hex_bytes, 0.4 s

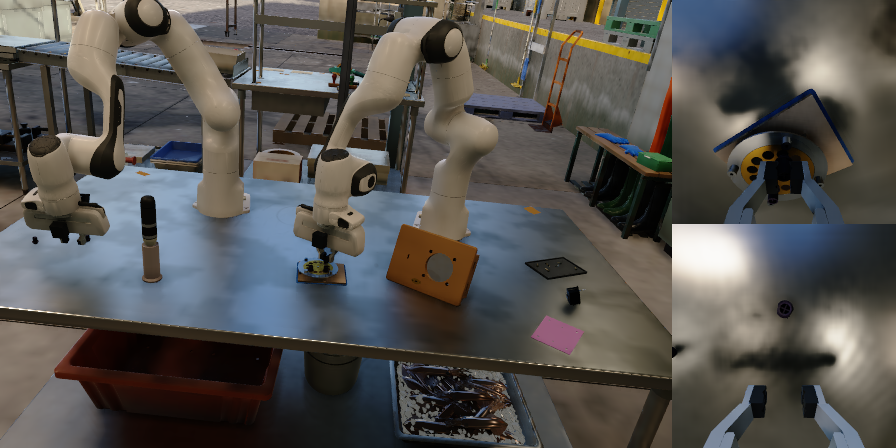R -629 660 1265, 1 97 25, 100 0 -5, 30. L 31 657 1272, 0 100 1, 85 0 -52, 10. Camera 1460, 3 40 91, 100 -9 0

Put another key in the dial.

7FF8018008008008009FC7FF7F38148067F380EFF1
